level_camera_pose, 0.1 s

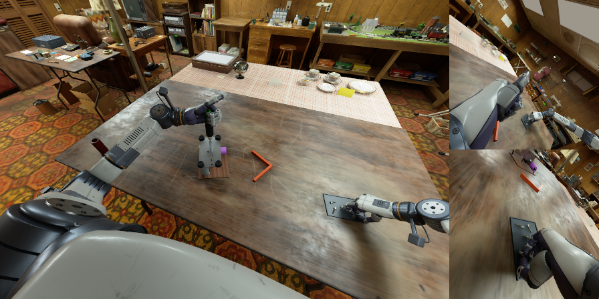R 524 652 209, 1 100 0, -70 1 71, 0, tips 18 35 106, 19 57 107, 7 44 73, -10 40 65, -21 39 59. L -8 342 427, 80 3 -60, -60 2 -80, 0, tips 66 -95 79, 22 -35 64, 5 -34 67, -11 -33 67, -28 -42 74. Base. Head 22 49. Camera 651, 0 76 65, 100 0 0
R631663302501600500430501571000t500500500i500500500m500500500r500500500l500500500 L498585357580503440440502420000t500500500i500500500m500500500r500500500l500500500 B500500500 E500500

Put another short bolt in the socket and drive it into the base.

R631663302501600499430501571000t500505498i501495498m500500498r500500497l501500498 L498587357580503440440502420000t498499500i500497495m500496493r500497495l500500498 E499500
